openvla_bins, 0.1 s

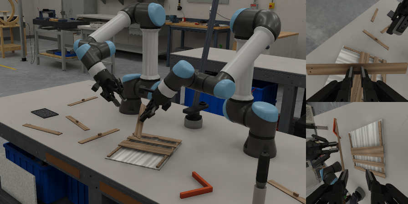R -154 -11 1636, 60 80 -5, -63 50 60, 42. L -35 58 1530, -57 67 47, 10 -51 86, 17. Camera 698, 3 -96 -29

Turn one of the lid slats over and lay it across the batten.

112 128 135 137 141 131 126 130 130 136 136 116 109 0
